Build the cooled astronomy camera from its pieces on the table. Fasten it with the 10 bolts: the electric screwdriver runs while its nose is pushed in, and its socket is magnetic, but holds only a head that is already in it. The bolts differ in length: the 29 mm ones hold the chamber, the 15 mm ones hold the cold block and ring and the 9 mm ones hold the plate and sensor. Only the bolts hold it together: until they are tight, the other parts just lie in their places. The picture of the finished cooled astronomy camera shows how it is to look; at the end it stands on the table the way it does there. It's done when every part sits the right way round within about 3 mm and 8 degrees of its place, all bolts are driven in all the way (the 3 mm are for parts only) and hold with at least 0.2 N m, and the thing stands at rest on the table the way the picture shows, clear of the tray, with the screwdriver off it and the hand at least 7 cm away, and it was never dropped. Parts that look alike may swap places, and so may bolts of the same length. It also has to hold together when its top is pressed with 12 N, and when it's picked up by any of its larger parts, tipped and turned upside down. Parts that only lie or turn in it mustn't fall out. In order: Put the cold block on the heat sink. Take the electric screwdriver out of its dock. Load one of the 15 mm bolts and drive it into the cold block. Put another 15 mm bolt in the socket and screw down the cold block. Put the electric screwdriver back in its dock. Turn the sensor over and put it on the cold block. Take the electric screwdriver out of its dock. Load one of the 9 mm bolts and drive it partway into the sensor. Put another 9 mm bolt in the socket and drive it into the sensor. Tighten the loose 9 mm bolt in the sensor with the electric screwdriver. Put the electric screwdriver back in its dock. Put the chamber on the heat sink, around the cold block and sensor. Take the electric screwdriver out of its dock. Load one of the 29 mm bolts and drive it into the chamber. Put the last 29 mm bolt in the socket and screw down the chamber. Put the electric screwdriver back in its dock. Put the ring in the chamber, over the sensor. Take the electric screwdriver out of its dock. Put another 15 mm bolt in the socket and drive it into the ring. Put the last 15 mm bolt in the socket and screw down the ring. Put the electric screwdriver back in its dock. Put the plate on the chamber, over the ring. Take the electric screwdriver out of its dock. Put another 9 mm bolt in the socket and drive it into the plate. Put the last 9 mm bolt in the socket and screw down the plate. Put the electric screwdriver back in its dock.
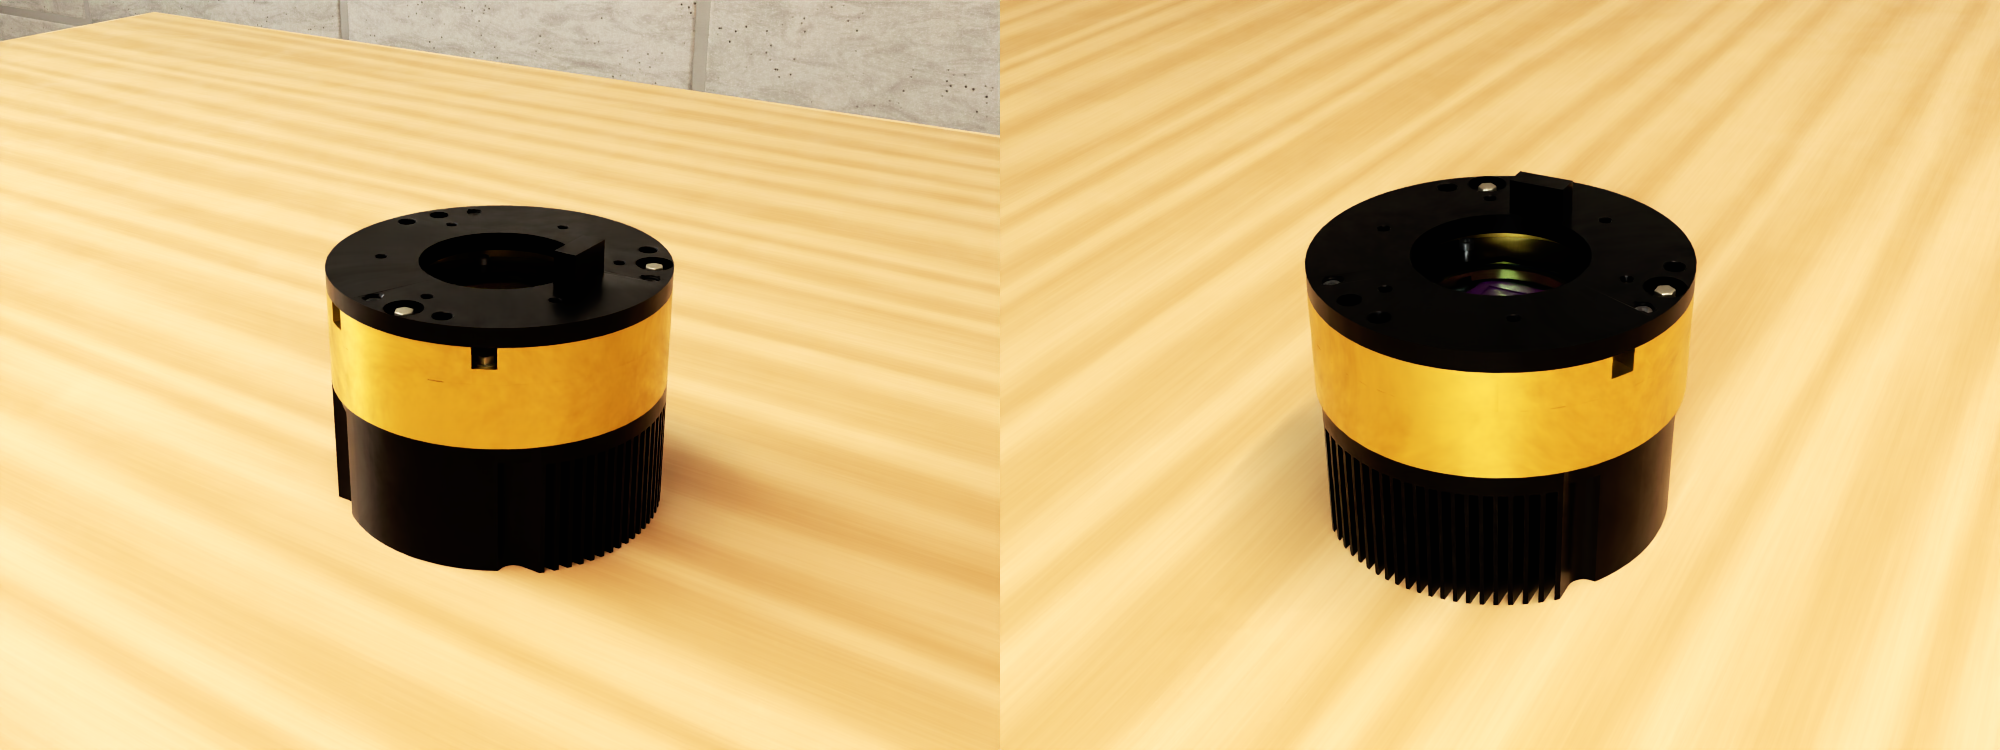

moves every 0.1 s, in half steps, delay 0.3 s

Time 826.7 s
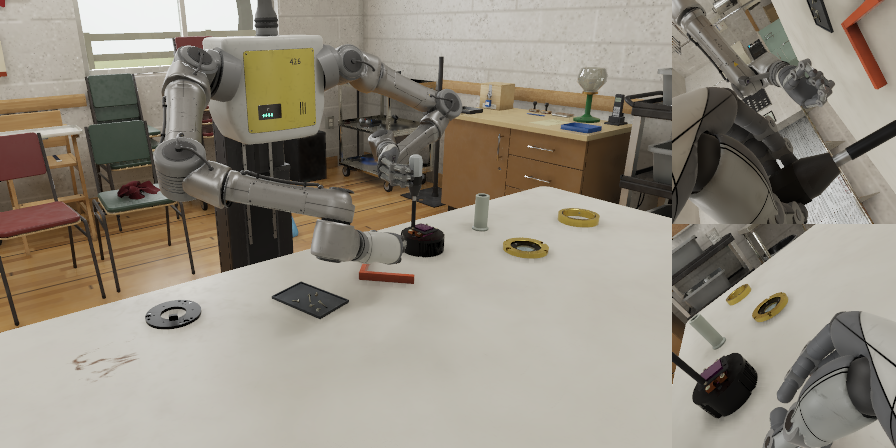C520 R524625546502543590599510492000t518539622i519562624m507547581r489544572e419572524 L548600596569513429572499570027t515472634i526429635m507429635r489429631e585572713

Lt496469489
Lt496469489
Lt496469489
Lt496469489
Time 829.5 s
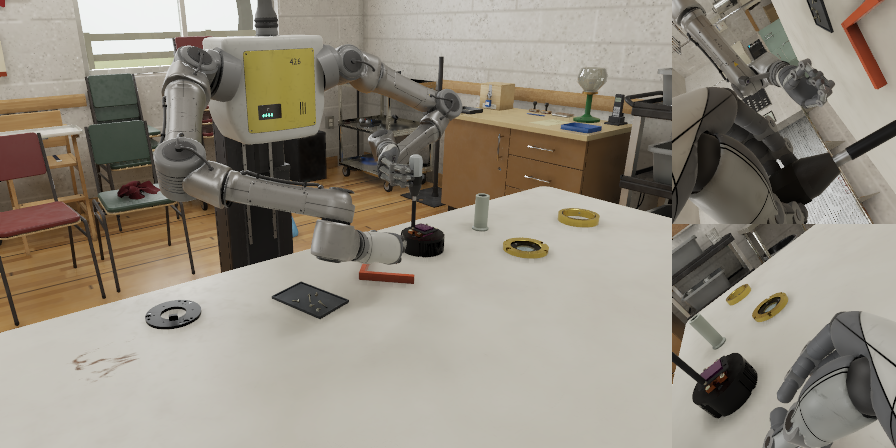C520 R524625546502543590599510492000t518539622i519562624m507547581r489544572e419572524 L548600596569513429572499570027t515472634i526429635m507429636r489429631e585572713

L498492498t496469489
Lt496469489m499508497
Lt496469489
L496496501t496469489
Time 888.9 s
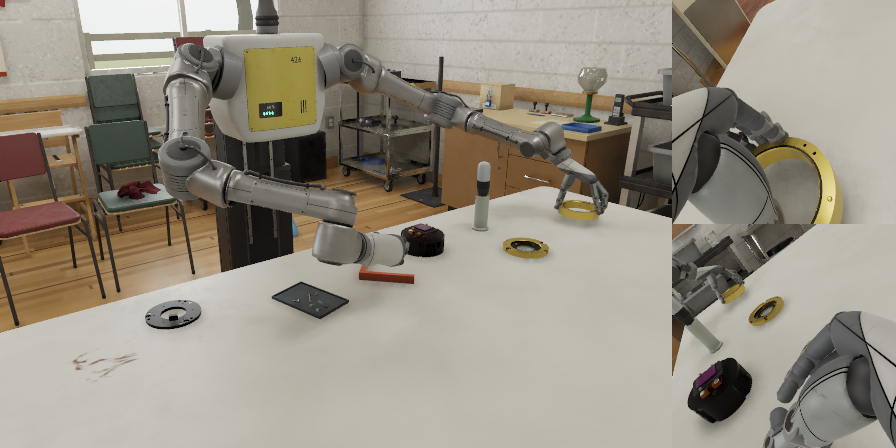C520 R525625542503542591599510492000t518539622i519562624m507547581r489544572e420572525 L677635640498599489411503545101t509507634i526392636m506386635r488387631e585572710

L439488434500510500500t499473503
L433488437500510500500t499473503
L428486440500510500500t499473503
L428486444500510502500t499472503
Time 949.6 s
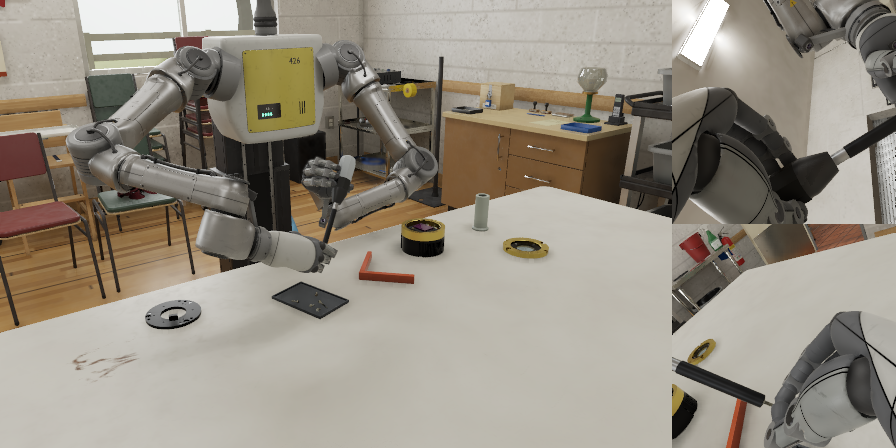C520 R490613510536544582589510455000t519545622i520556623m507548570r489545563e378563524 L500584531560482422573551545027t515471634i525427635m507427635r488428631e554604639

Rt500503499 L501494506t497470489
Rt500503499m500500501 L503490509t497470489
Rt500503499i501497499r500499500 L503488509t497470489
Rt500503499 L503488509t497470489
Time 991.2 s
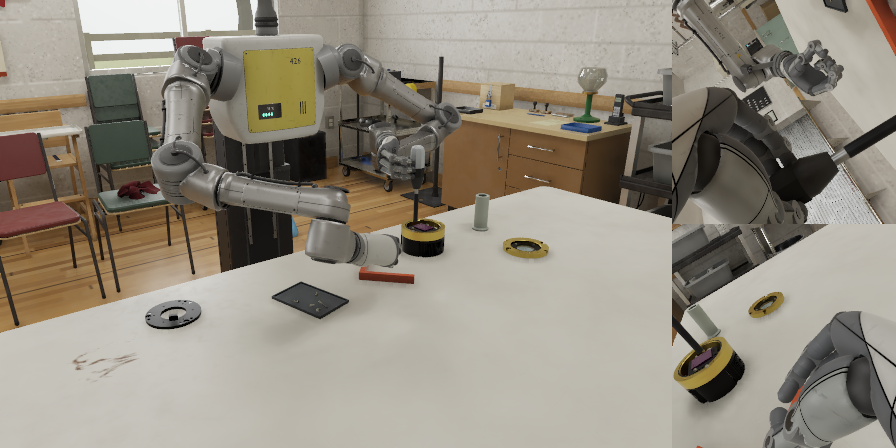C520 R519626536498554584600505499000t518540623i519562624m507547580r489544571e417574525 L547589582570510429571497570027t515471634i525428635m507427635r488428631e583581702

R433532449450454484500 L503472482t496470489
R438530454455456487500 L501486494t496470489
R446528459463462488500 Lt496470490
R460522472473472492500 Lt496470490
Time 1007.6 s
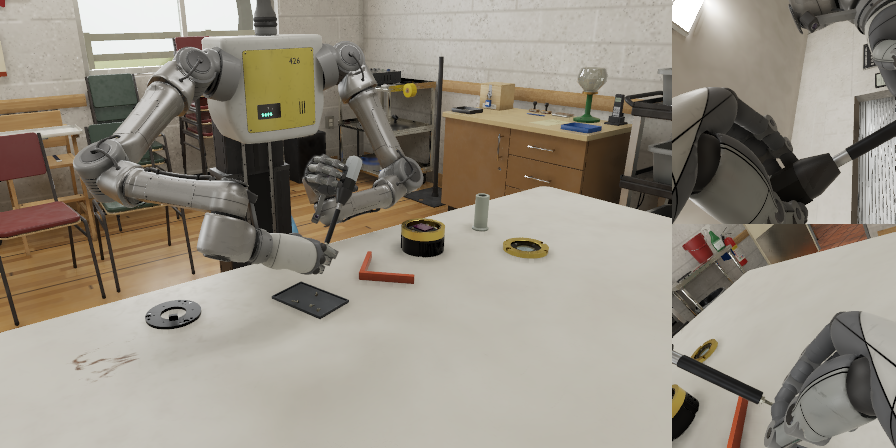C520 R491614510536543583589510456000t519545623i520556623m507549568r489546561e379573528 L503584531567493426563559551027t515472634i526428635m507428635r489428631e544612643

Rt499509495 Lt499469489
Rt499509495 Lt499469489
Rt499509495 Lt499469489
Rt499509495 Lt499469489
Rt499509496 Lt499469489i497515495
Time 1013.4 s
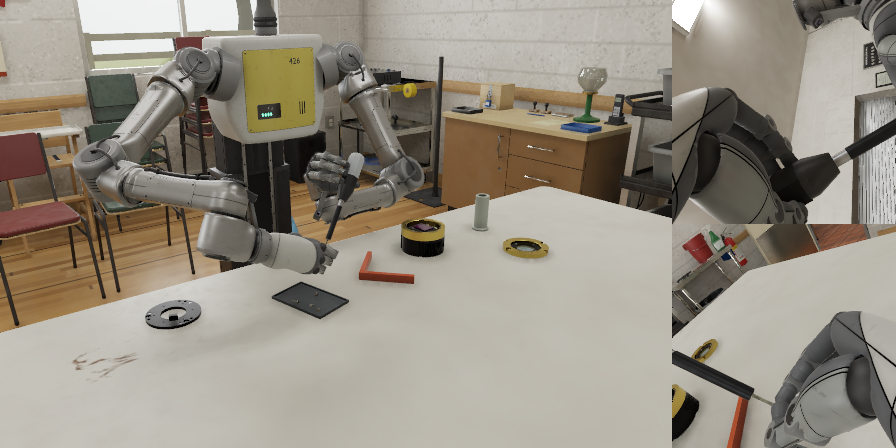C520 R490614510536543583589510456000t519545623i519557624m507547573r489544565e379573528 L504582532567493426563559551027t515472634i525428635m507428635r489428631e545612644

R501498504t499495500i499504500m500500502r500499503 L531482547504504490500t500469489
Rt499495500i499504500m500499504r500499505 L547488562506506487500t500469489e570478557
Rr500499505 L558494572507508483500t500469489
R503498507m499499504 L563500579509508479500t500469489
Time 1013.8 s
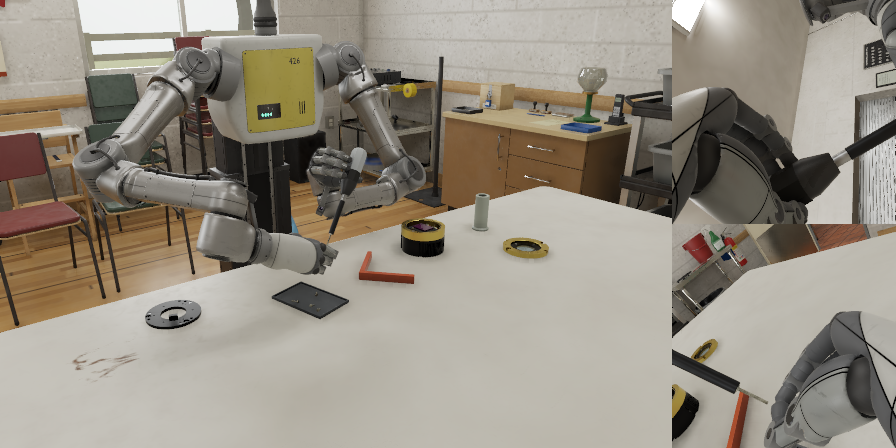C520 R490614509536543583589510456000t519544623i520558624m507547573r489544565e379573528 L506579536566493425564557550027t515472634i525428635m507428635r489428631e551611650

R512502516498498500500m499500502r500500502 L566504585514508478500t500469489e590442597
R524506530498494500500m500500502 L565504589516506478500t500469489
R542510545500492500500m500501502 L565504589515504480500t500469489e575424605
R558516559500488500500 L567502587517502482500t500469489
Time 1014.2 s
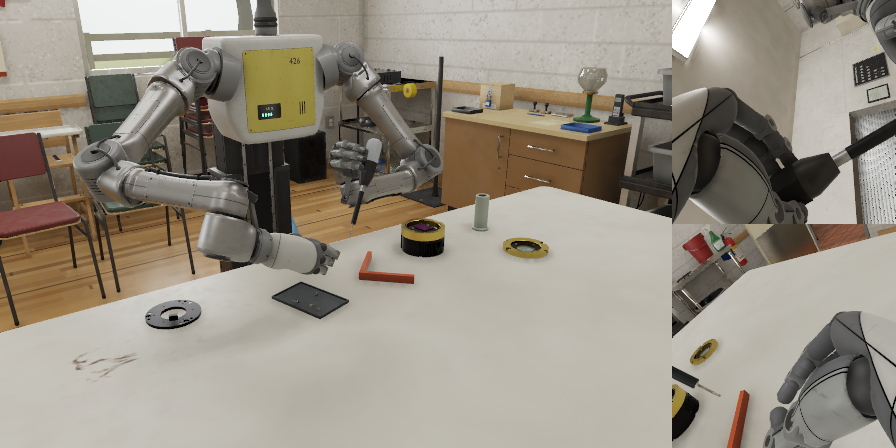C520 R491614510536543583589510456000t518540623i519562624m507546578r489543570e379574528 L518579551560490420574545550027t515472634i525428635m507428635r489428631e569602668

R568518571500486500500e557516495 L567502587519500485500t500469489
R571520578500486500500 L567506587520496487500t500469489
R571520580500486500500 L565506587520494487500t500469489e536400597
R571520580500484500500 L564504587520492489500t500469489
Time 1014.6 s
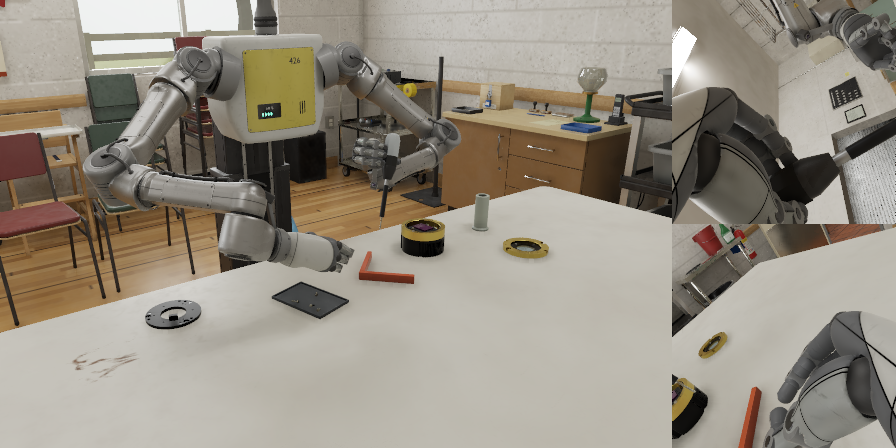C520 R499616518531543585592510462000t518540623i519562624m507546580r489543571e385576528 L530580567556492417581529552027t515471634i525428635m507428635r489428631e580590686

R571522580498484500500 L564504587520488491500t500469489
R573522578498486500500 L564504583519484493500t500469489e506394576
R573522576500486500500 L561506576519482495500t500469489
R572522574500486500500e587514515 L552512569515484496500t500469489
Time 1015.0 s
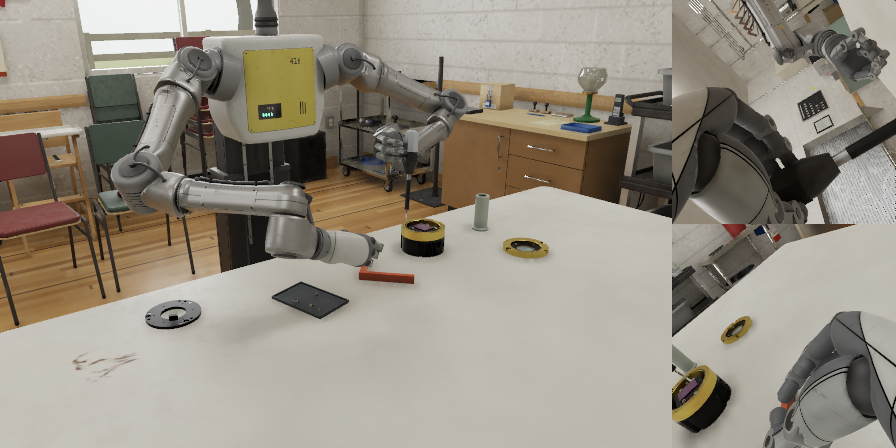C520 R516622537519543588596510474000t518540623i519562624m507547580r489543571e402582529 L546582588558500419581512558027t515471634i525428635m507428635r489428631e589563712

R566520571498486500500 L540518555511486496500t500469489
R558514568498488500500 L528524539509490497500t500469489
R546510556500490500500 L515522523504492499500t500469489
R533506537500494500500 L505516509t500469489
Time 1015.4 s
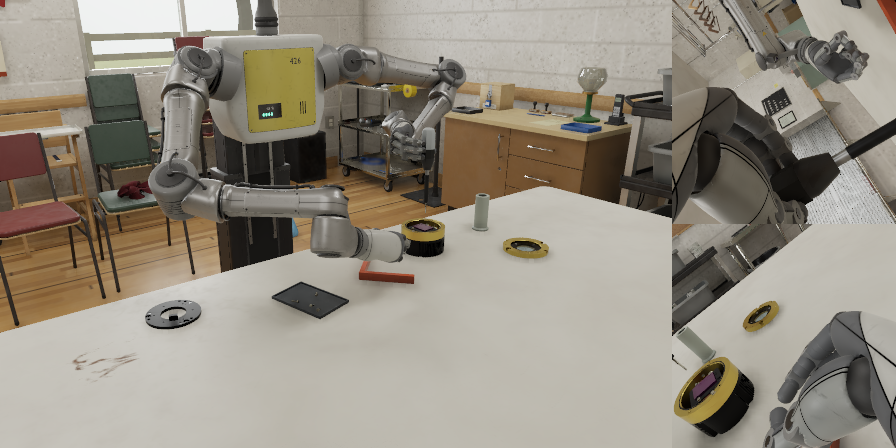C520 R531627553509543590598510485000t518540623i519562624m507547580r489543571e420586532 L558584604567508426574501567027t515471634i525428635m507428635r489428631e588545724

R517500521 L498510502t500469489
R505498509498500500500 Lt500469489
L496498501t500469489
Lt500469489
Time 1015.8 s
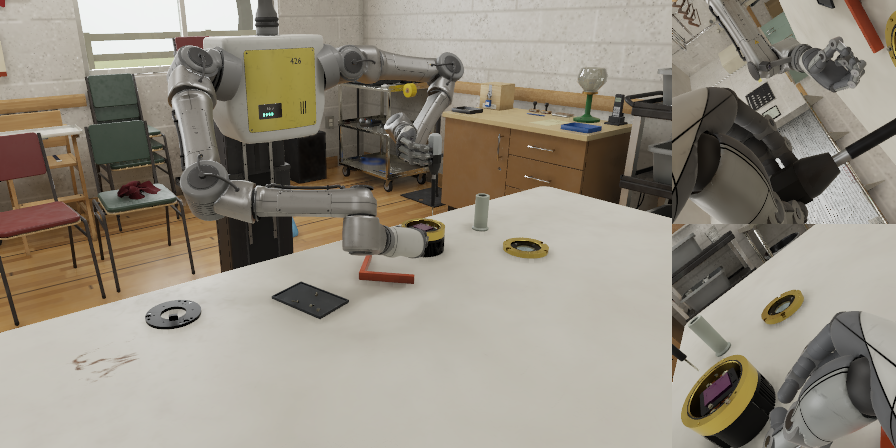C520 R541629564503543590599511492000t518540623i519562624m507547580r489543571e429587536 L562589608570510429571499570027t515471634i525428635m507428635r489428631e587545725

Lt501469489
Lt501469489
Lt501469489
Lt501469489
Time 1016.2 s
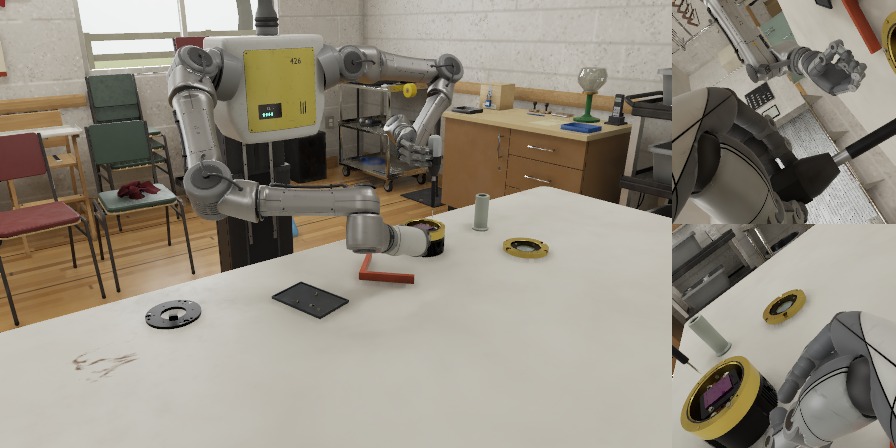C520 R541629564503543590599511492000t518540623i519562624m507547580r489543571e430587535 L561589608570510429571499570027t515471634i525428635m507428635r489428631e587545725

Lt501469489
Lt501469489
Lt501469489
Lt501469489
Lt501469489
Lt501469489
Lt501469489
Lt501469489
Lt501469489
Lt501469489
Lt501469489
Lt501469489
Lt501469489
Lt501469489
Lt501469489
Lt501469489
Lt501469489
Lt501469489
Lt501469489
Lt501469489
Lt501469489
Lt501469489
Lt501469489
L498498500502500500500t501469489i497516495
L498500500t501469489
L498502498502500502500t501469489
L498504498t501469489
L498502498t501469489i499516495
L496504499t501469489
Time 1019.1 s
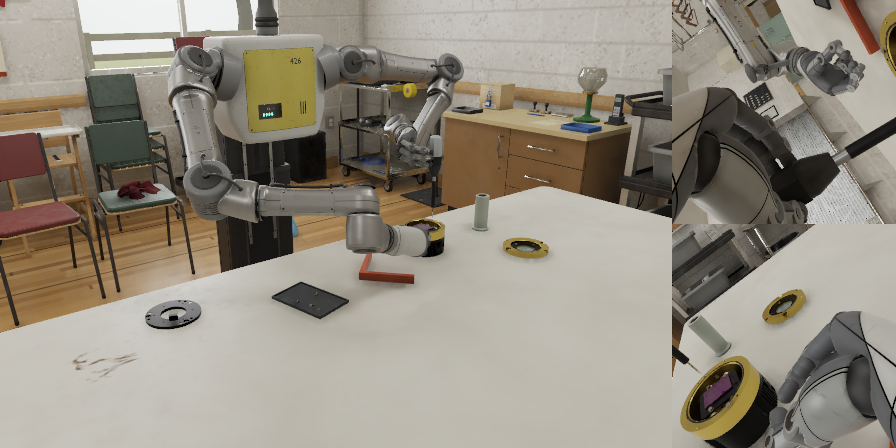C520 R541629564503543590599511492000t518540623i519562624m507547580r489543571e430587535 L562590608570510429571498570027t515471634i524428635m507428635r489428631e587545725

L496502499t501469489
Lt501469489
L498498500t501469489
Lt501469489
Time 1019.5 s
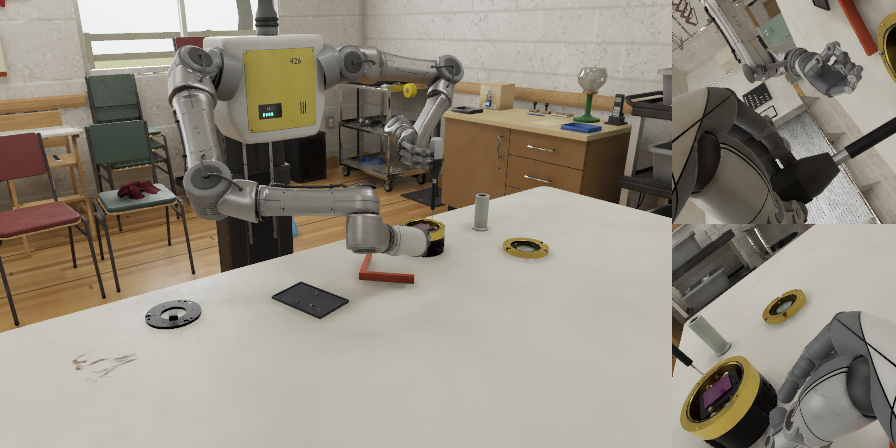C520 R541629564503543590599511492000t518540623i519562624m507547580r489543571e430587535 L562591607570511429571499570027t515471634i525428635m507428635r489428631e587546725

Lt501469489
Lt501469489
Lt501469489
Lt501469489
Lt501469489
Lt501469489
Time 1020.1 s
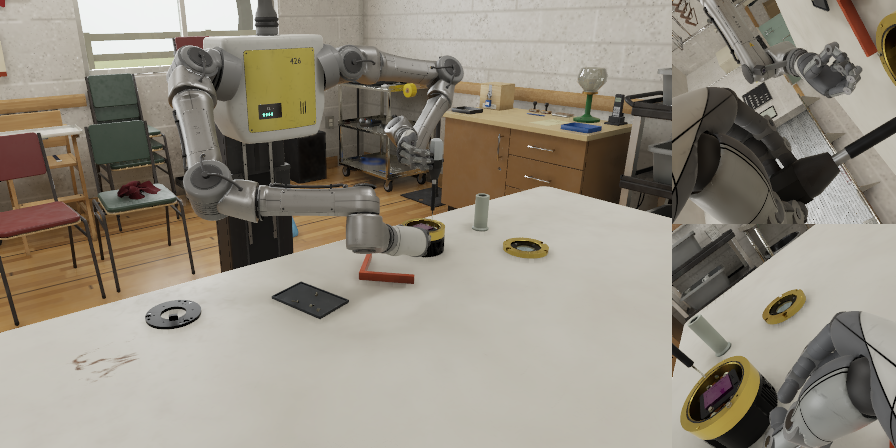C520 R541629564503543590599511492000t518540623i519562624m507547580r489543571e430587535 L562591607570511429571499570027t515471634i525428635m507428635r488428631e587547725

Lt500469489
Lt500469489
Lt500469489
Lt500469489
Lt500469489
Lt500469489
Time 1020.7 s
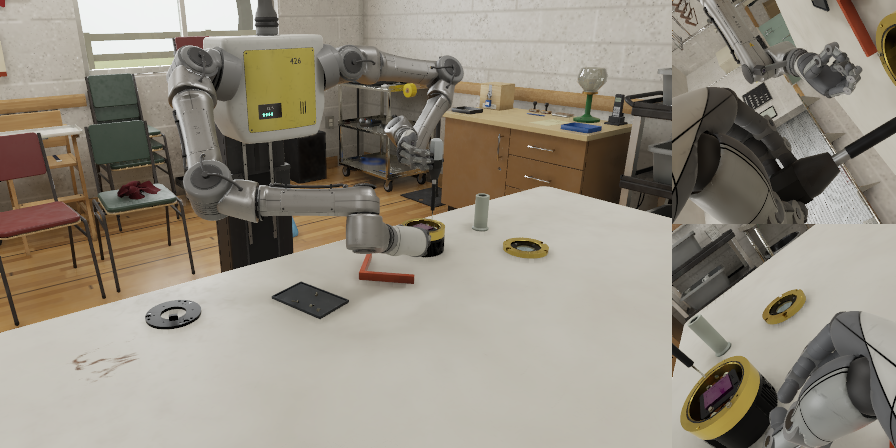C520 R541629564503543590599511492000t518540623i519562624m507547580r489543571e430587535 L562591607570511429571499570027t515471634i525428635m507428635r488428631e587547725

Lt500469489
Lt500469489
Lt500469489
Lt500469489
Lt500469489
Lt500469489
Lt500469489
Lt500469489
Lt500469489
Lt500469489
Lt500469489
Lt500469489
Lt500469489
Lt500469489
Lt500469489
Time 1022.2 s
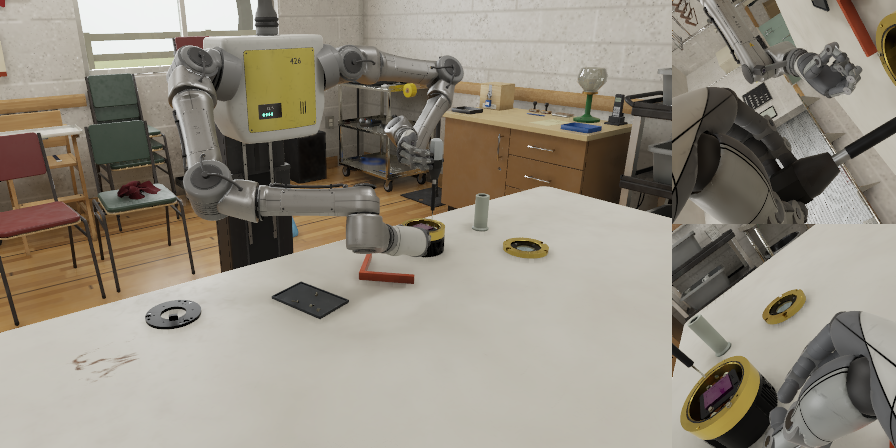C520 R541629564503543590599511492000t518540623i519562624m507547580r489543571e430587535 L562591607570511429571499570027t515471634i525428635m507428635r488428631e587547725

Lt500469489
Lt500469489
L498498502t500469489
L497494504t500469489
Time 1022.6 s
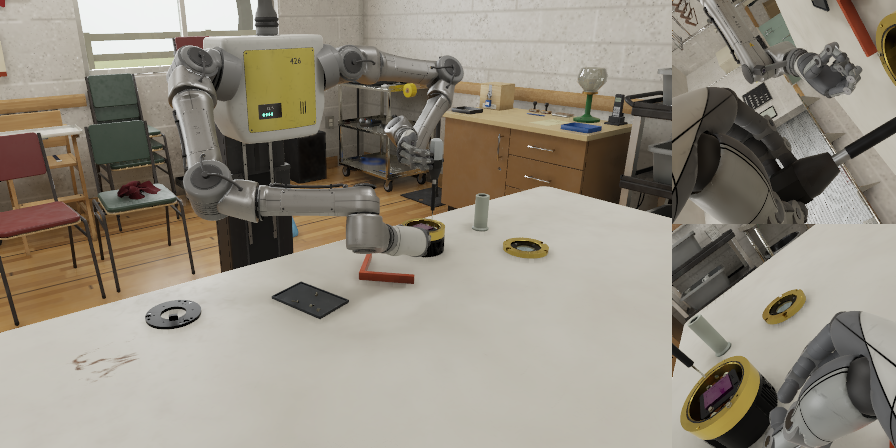C520 R541629564503543590599511492000t518540623i519562624m507547580r489543571e430587535 L562591607570511429571499570027t515471634i525428635m507428635r488428631e587547725

L499494504t500469489
Lt500469489
Lt500469489
Lt500469489
L496498499t500469489
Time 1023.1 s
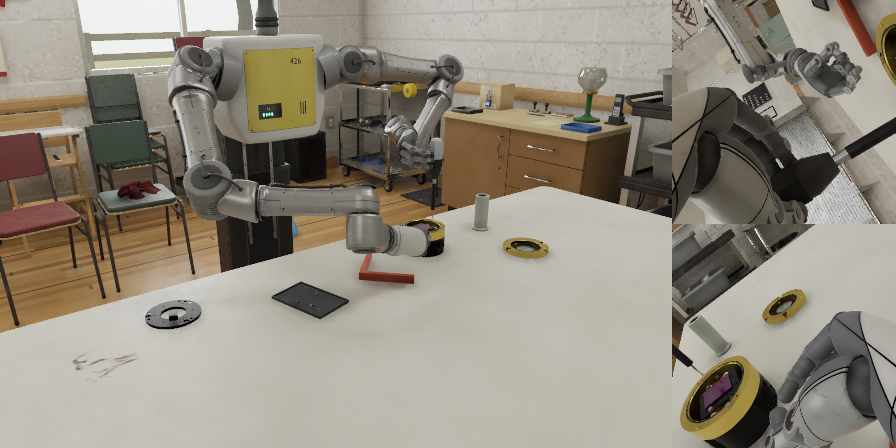C520 R541629564503543590599511492000t518540623i519562624m507547580r489543571e430587535 L562591607570512430571499570027t515471634i525428635m507428635r489428631e587546725

L496500499t500469489
L496502499t500469489
Lt500469489
Lt500469489
Lt500469489
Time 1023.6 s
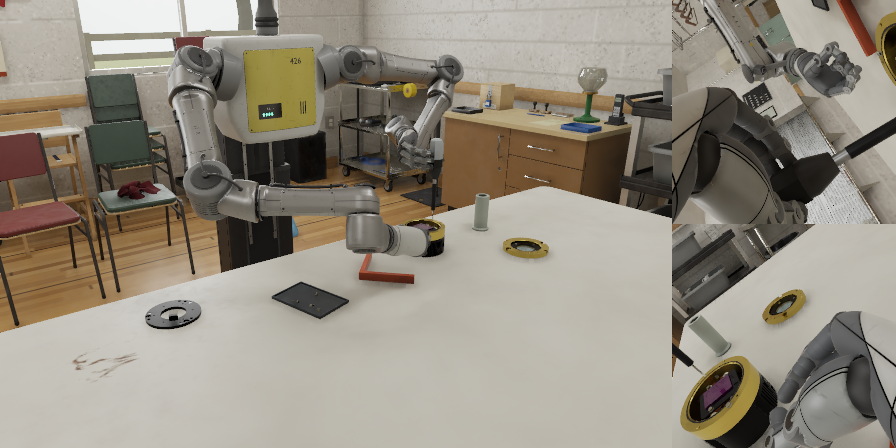C520 R541629564503543590599511492000t518540623i519562624m507547580r489543571e430587535 L562591607570511429571499570027t515471634i525428635m507428635r489428631e587547725

Lt500469489
Lt500469489
Lt500469489
Lt500469489
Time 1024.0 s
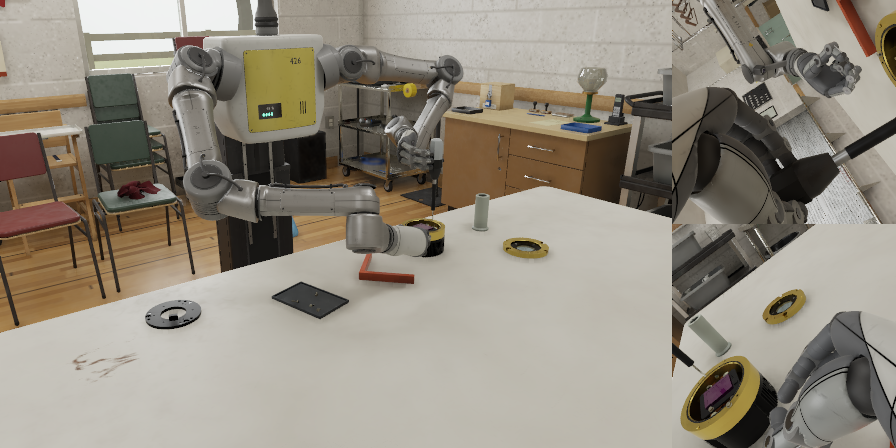C520 R541629564503543590599511492000t518540623i519562624m507547580r489543571e430587535 L562592607570511429571499570027t515471634i525428635m507428635r488428631e587547725

Lt500469489
Lt500469489
Lt500469489
Lt499469489
Lt499469489
Lt499469489
Lt499469489
Lt499469489
Lt499469489
Lt499469489
Lt499469489
Lt499469489
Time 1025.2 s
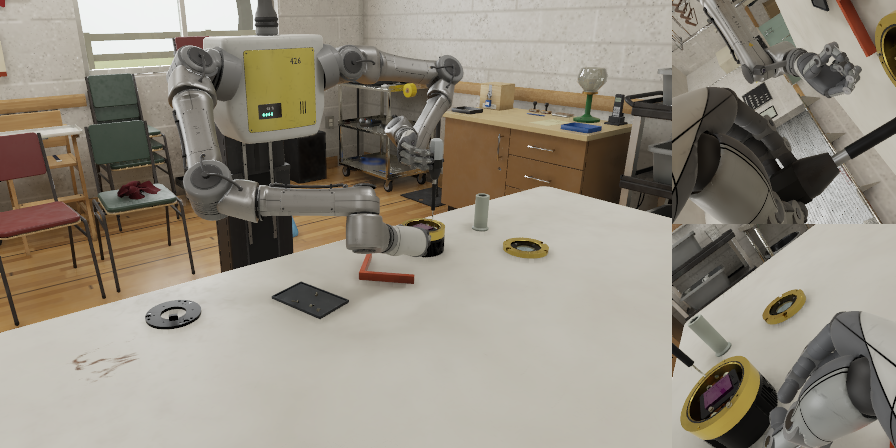C520 R541629564503543590599511492000t518540623i519562624m507547580r489543571e430587535 L562592607570511429571499570027t515471634i525428635m507428635r488428631e587547725

Lt499469489
Lt499469489
Lt499469489
Lt499469489
Lt499469489
Lt499469489
Lt499469489
Lt499469489
Lt499469489
Lt499469489
Lt499469489
Lt499469489
Lt499469489
L498496502t499469489
L498494502t499469489
L496492501t499469489
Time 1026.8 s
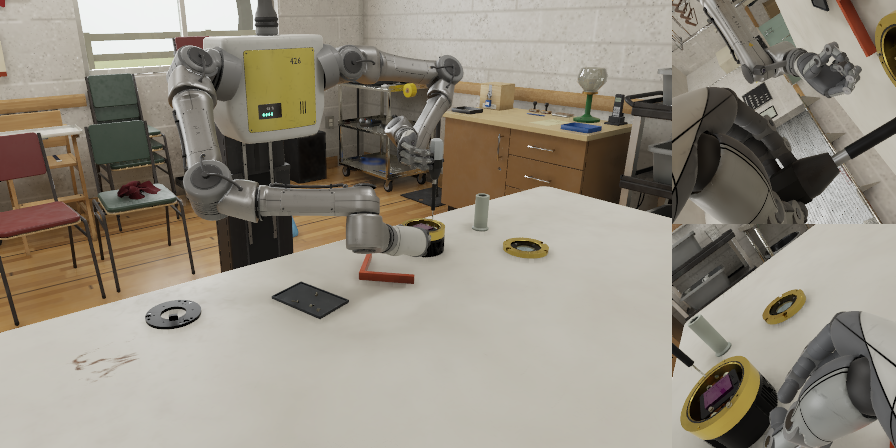C520 R541629564503543590599511492000t518540623i519562624m507547580r489543571e430587535 L562592607570511429571499570027t515471634i525428635m507428635r488428631e587547725

L496492501t499469489
Lt499469489
L496498501t499469489
L496500501t499469489
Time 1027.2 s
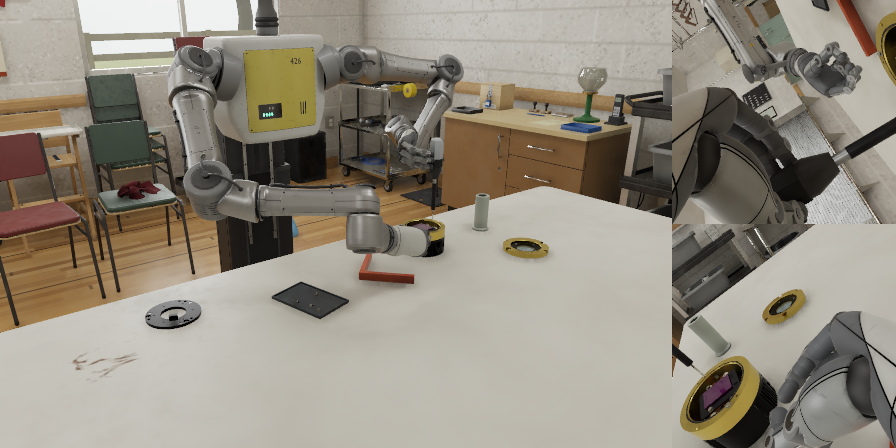C520 R541629564503543590599511492000t518540623i519562624m507547580r489543571e430587535 L562591607570512430571499570027t515471634i525428635m507428635r489428631e587546725

L498502502t499469489
L498502502t499469489
Lt499469489
Lt499469489
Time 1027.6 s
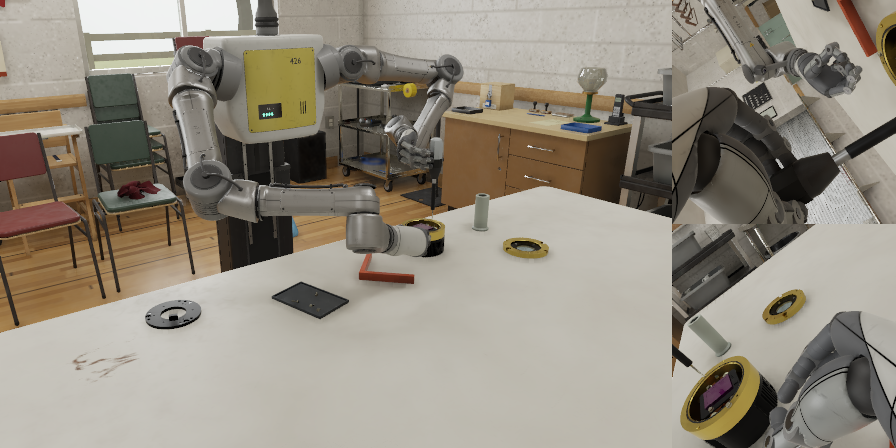C520 R541629564503543590599511492000t518540623i519562624m507547580r489543571e429587535 L562591607570511429571499570027t515471634i525428635m507428635r489428631e587546725

Lt499469489
Lt499469489
Lt499469489
Lt499469489
Lt499469489
Lt499469489r500503499
Lt499469489
Lt498469489
Lt498469489
Lt498469489
Lt498469489
Lt498469489
Lt498469489
Lt498469489
Lt498469489
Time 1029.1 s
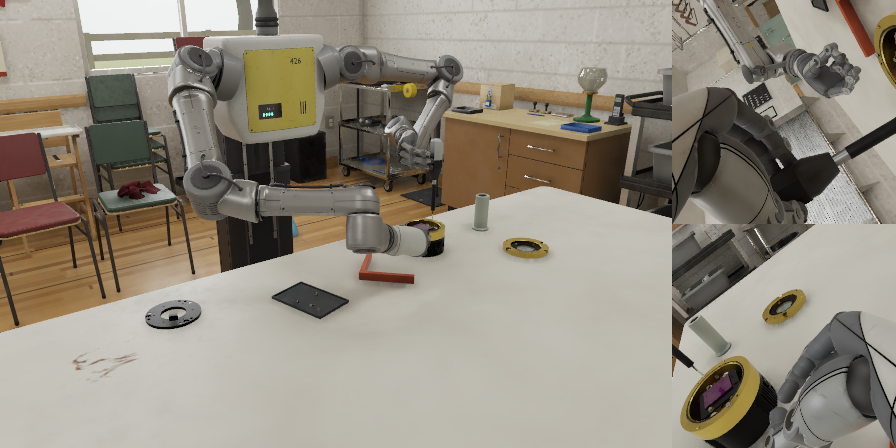C520 R541629564503543590599511492000t518540623i519562624m507547580r489543571e430587535 L562592608570511429571499570027t515471634i525428635m507428635r488428631e587546725

Lt498469489
Lt498469489
Lt498469489
Lt498469489
Lt498469489
Lt498469489
Lt498469489
Lt498469489
Lt498469489
Lt498469489
Lt498469489
Lt498469489
Lt498469489
Lt498469489
Lt498469489i499515496
Lt498469489
L496502501t498469488
L496504501t498469488i498516495
L498508502t498469489
L498508500t498470489
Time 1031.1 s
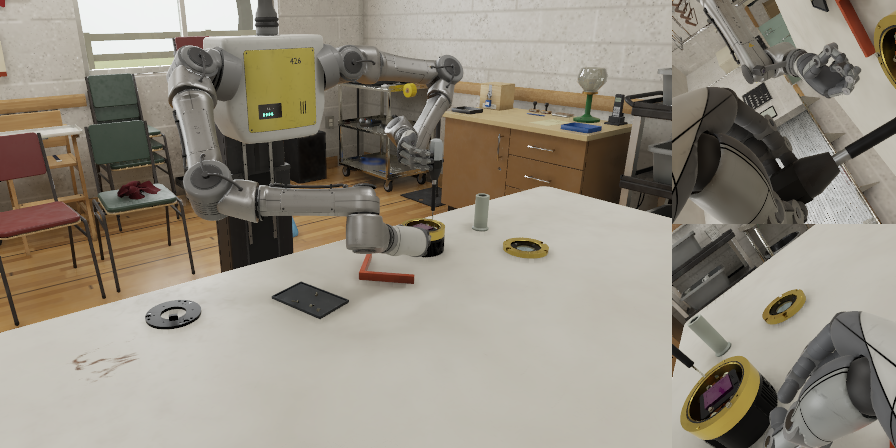C520 R541629564503543590599511492000t518540623i519562624m507547580r489543571e430587535 L562592608570511429571499570027t515471634i526428635m507427635r488428631e587547725

L498506502t498470489
L496506501t498470489
L496506501t498470489
L498506500t498470489
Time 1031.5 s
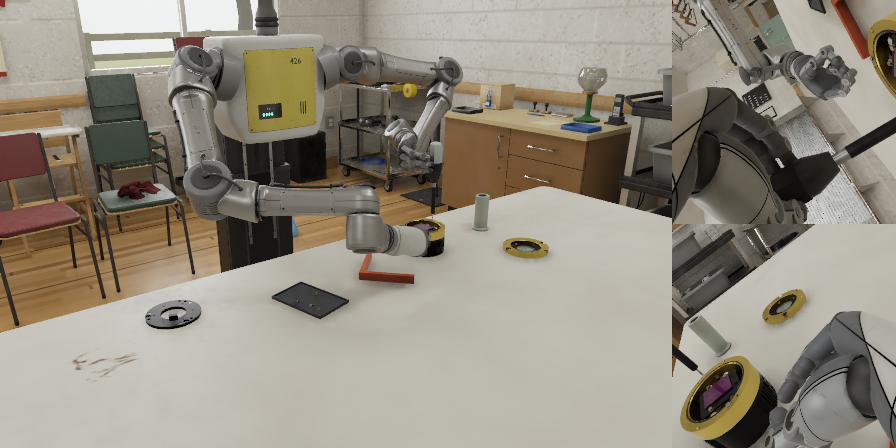C520 R541629564503543590599511492000t518540623i519562624m507547580r489543571e430587535 L562594608570511429571499570027t515470634i525427635m507427635r488427631e586548725

L498508500t498470489
L496508499t498470489
L496506501t498470489
L498504502t498470489
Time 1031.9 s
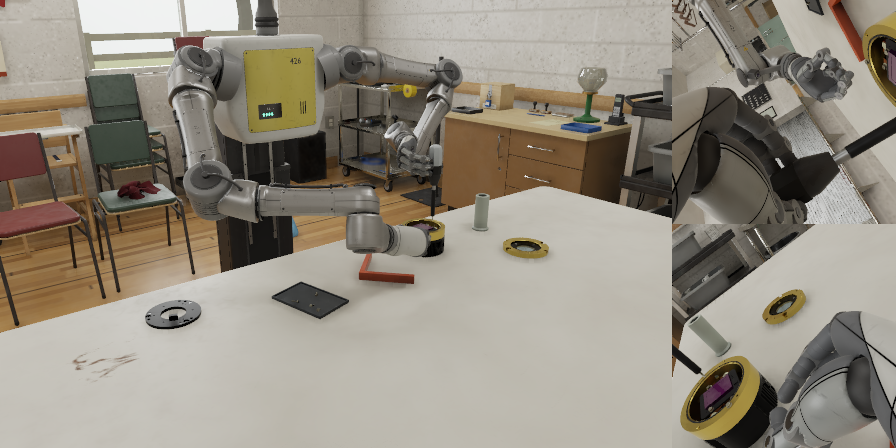C520 R541629564503543590599511492000t518540623i519562624m507547580r489543571e430587535 L562596608570511429571499570027t515470634i525427635m507427635r488427631e586549725

L498504500502500500500t498470489
Lt498470489
Lt497470489
L498502502t497470489
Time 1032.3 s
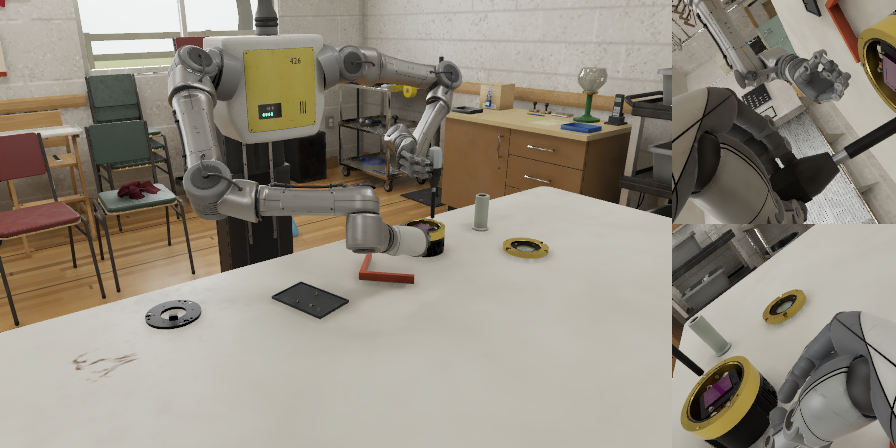C520 R541629564503543590599511492000t518540623i519562624m507547580r489543571e430587535 L562597607570511429571499570027t515471634i525427635m507427635r488427631e586551725

Lt497470489
Lt497470489
Lt497470489
Lt497470489
Lt497470489
